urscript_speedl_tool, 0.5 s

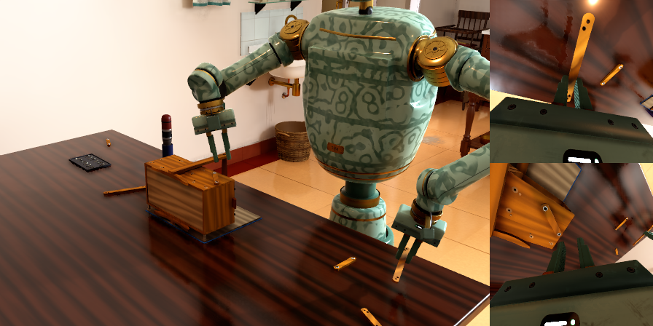R -56 524 1418, 22 95 -22, 98 -22 5, 23. L 392 689 1186, -20 96 20, -89 -26 38, 13. Base. Camera 757, 0 36 93, 100 -1 0

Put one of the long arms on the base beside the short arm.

speedl(in_tool([-0.095, 0.087, -0.082, -0.75, -0.66, 0.33]), a=5) # right
rq_move(201) # right
speedl(in_tool([-0.007, 0.225, -0.050, -0.88, -0.21, 0.47]), a=5) # left
rq_move(255) # left
set_base([0.000, 0.000, 0.000])
